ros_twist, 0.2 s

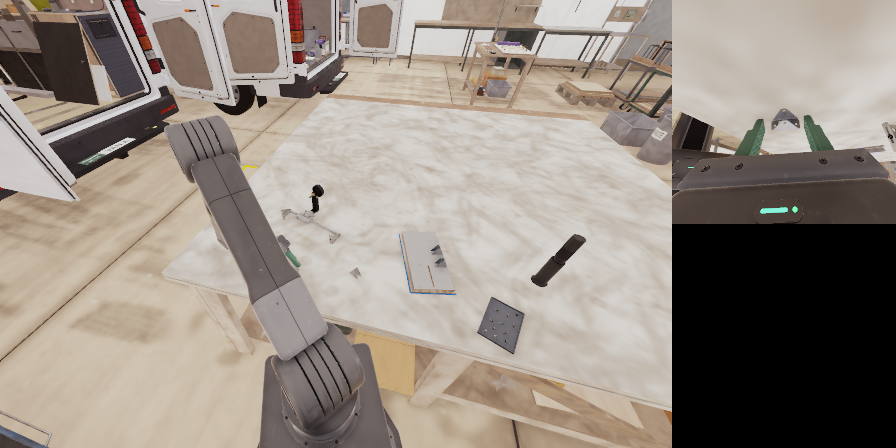R 462 70 17, -32 -53 -79, 85 -53 1, 56. Base. Camera -86 -10 736, 73 -10 -68, -13 -99 0

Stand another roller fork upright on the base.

twist: {linear: {x: 0.004, y: 0.003, z: 0.001}, angular: {x: 0.04, y: 0.00, z: 0.00}}
gripper: {position: 0.016}
cmd_vel: {linear: {x: 0.000, y: 0.000}, angular: {z: 0.00}}
